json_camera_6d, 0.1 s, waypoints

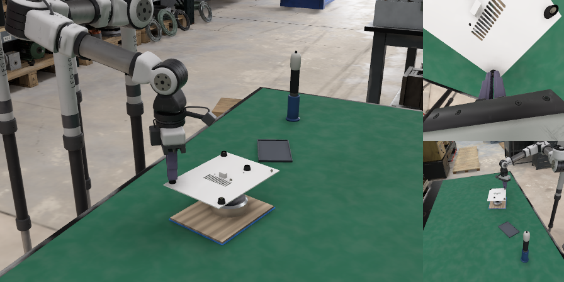R -88 72 1203, 0 91 41, 21 40 -89, 5. Base. Camera 670, -1 -92 -40
{"arm": {"position": [-0.088, 0.072, 1.203], "rotation": [0.978, -0.084, 0.188, 0.206, 0.404, -0.891], "gripper": 0.005}, "base": [0.000, 0.000, 0.000]}

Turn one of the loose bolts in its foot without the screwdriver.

{"arm": {"position": [-0.088, 0.072, 1.203], "rotation": [0.981, -0.080, 0.179, 0.196, 0.406, -0.893], "gripper": 0.013}, "base": [0.000, 0.000, -0.001]}
